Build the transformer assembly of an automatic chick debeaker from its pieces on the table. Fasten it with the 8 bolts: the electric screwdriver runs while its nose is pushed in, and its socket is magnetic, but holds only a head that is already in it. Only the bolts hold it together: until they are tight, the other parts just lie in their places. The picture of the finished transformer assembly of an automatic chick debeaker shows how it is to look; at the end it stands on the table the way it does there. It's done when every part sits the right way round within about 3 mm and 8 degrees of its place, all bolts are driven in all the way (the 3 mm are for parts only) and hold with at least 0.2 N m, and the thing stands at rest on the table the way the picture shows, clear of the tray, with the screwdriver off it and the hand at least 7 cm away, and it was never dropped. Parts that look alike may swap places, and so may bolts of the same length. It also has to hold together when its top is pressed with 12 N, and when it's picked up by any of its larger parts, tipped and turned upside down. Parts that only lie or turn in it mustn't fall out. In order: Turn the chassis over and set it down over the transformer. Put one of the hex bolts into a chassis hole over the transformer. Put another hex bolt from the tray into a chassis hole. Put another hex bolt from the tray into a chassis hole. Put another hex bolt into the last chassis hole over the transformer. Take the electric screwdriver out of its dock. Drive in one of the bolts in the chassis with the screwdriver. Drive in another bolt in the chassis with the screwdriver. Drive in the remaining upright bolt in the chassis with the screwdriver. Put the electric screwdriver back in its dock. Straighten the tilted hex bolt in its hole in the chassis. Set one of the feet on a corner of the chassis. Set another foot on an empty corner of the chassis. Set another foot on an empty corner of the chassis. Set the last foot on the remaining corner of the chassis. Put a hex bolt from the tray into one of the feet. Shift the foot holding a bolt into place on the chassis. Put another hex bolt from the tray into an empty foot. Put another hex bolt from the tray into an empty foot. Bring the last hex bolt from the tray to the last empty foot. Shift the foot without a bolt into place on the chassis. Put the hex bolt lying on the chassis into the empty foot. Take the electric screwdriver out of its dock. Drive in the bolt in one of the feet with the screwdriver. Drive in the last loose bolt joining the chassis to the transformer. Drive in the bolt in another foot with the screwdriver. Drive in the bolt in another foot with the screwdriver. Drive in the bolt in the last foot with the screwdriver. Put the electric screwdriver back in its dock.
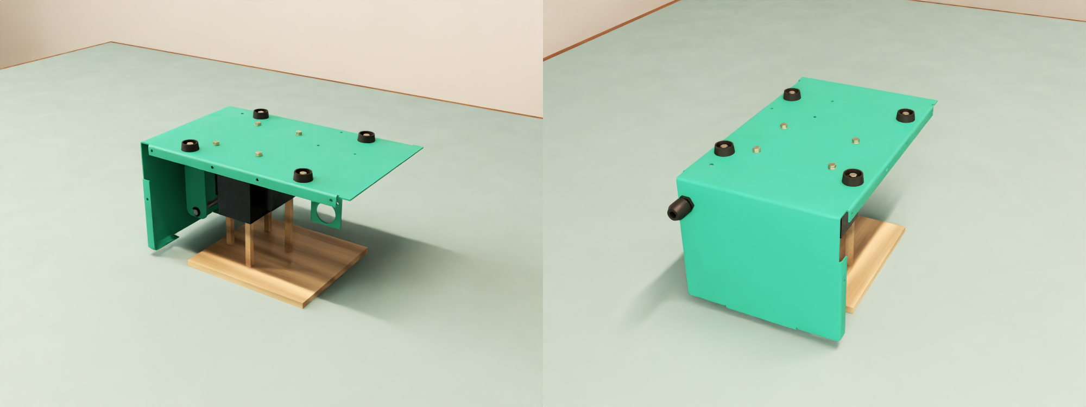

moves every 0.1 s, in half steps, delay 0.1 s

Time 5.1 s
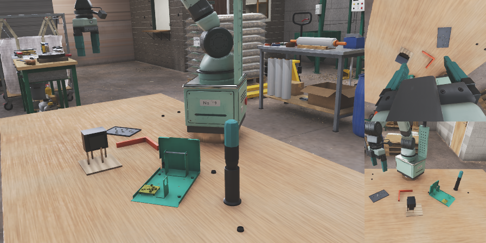C517 R409529585500600500529500596094e486445593

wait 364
R506504494500494500500
R512508489501486503500
R520514480501476503500
R526520474500468504500
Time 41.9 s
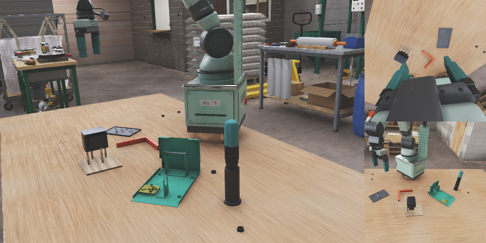C517 R412531583499600500519500598094e488444593

R531522470501464506500
R532522468501462506500
R532522468500462504500
R531522470500464504500
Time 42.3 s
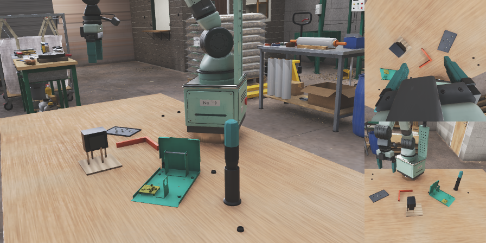C517 R419536576495600499490500600094e493442592

R529520469498464506500
R529522469498464506460
R531522470498464503460
R532522468498464503460
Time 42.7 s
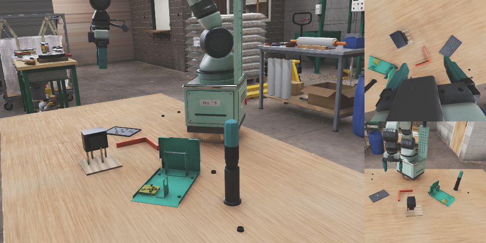C517 R424540570492600497467500594086e496440592

R532522468497464505460
R533522466497462505460
R533522466497462505500
R532522468498462503500
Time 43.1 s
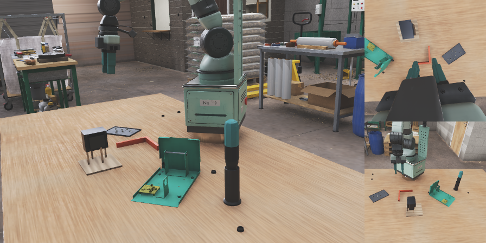C517 R432545563490599492441500581028e499439592

R532522468496462502500
R533522466496462502500
R532520468495464504500
R533520466495464504500
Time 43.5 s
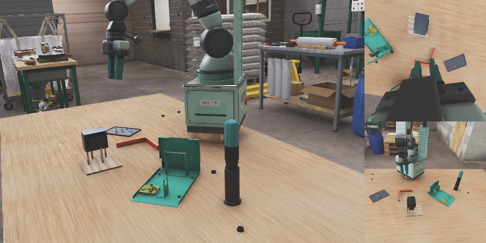C517 R439551555490599486419500558024e499439592

R533522466496462502500
R532522468494464501500
R534520469494464501500
R535520467494462501500
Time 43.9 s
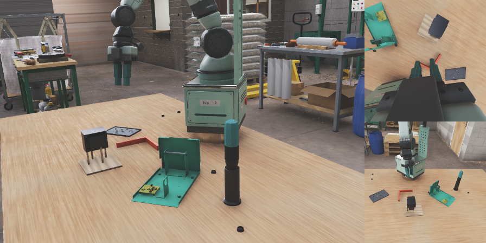C517 R446555548493598481407500537024e498439592

R535520467494462501500
R532520468494464501500
R534520469496464500500
R534520469496464500500
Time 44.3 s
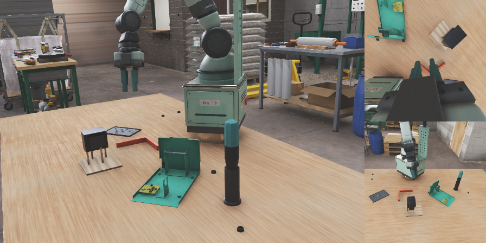C517 R453559541498597476400500509024e494441593

R534520469493464500500
R535520467494462498500
R534520469496462500500
R534518469494464498500
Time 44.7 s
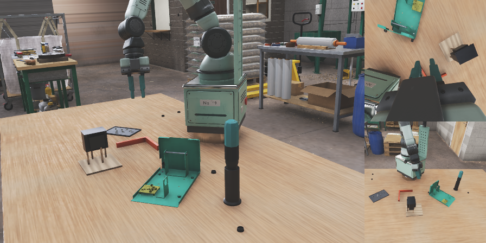C517 R461564534506596473402501480024e488444593

R534518469494464498500
R533518471495464497500
R534520469495462497500
R533518471497462498500
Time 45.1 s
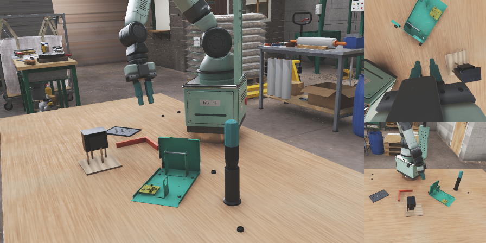C517 R468568528516595472411501454024e481448592

R535518470497464498500
R534518472495464497500
R534516472495462497500
R533516471496462495500
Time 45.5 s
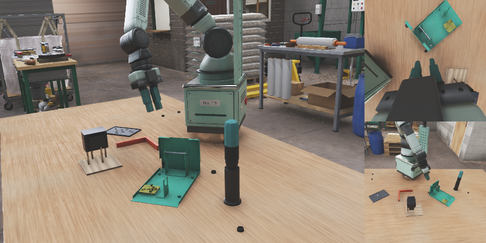C517 R476572521526593475431500428024e472456588

R534518472496464495500
R535522470496464495500
R537526471498462496500
R539530472498464496500
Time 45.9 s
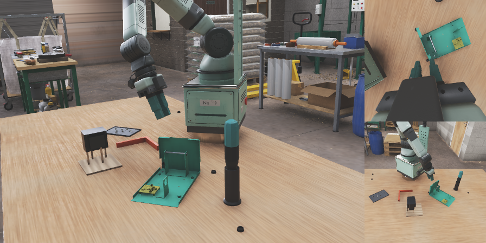C517 R484577514536592482454500411024e465464581

R538540474498472496500
R534548479499480497500
R526542488
R516530493500498500500
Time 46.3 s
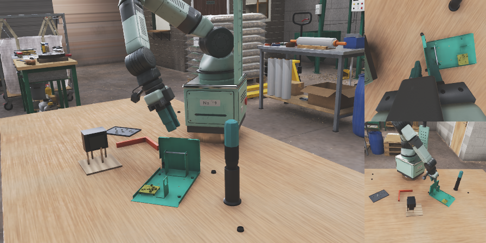C517 R491585510540591487468501405024e462471573

R507518497
hold
hold
hold
Re479520522
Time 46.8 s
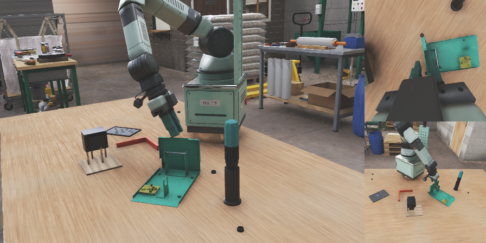C517 R492588509540591487468501405024e461473570

hold
hold
hold
hold
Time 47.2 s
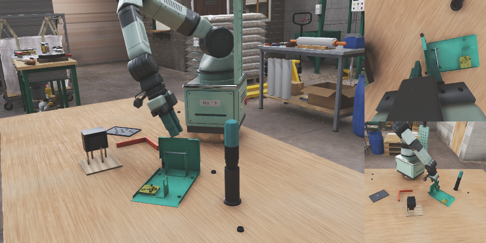C517 R492588510540591487468501405024e458476573

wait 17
R503508499
R508518498
R513530494
R516540493
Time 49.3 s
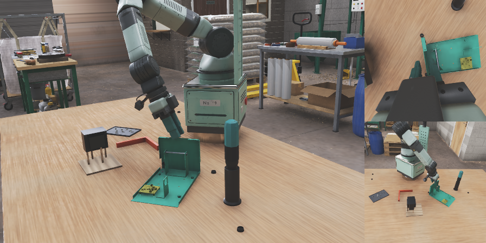C517 R493591509540591487468501405024e458477571

R519544493
R519544493
R516540493
R512530496
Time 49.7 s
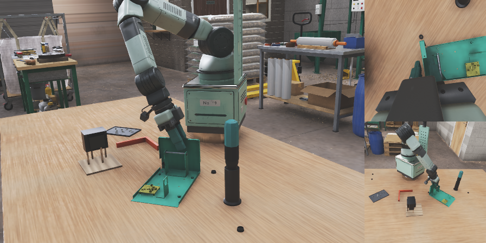C517 R498601507540591487468501405024e457484562

R507516497
R503506499
hold
hold
hold
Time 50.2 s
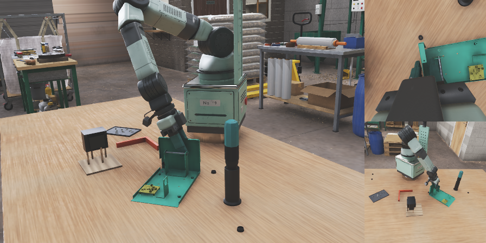C517 R499604507540591487468501405024e458485561

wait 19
R500500500500500500476
hold
hold
hold
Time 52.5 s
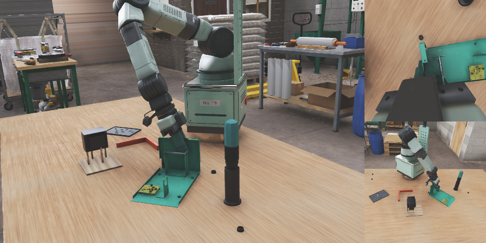C517 R499604507540591487468500405006e458485561

hold
hold
hold
hold
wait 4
